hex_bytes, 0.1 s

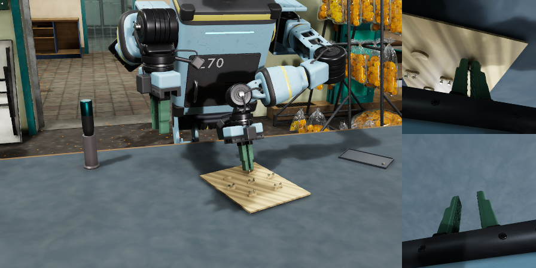R -87 275 858, 0 100 -1, 50 -1 -87, 26. L 138 486 1130, 13 94 -31, 88 3 48, 6. Base. Camera 513, 0 32 95, 100 0 0

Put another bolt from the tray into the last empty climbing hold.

800800800800800800C2C800800800800800800E36800800800
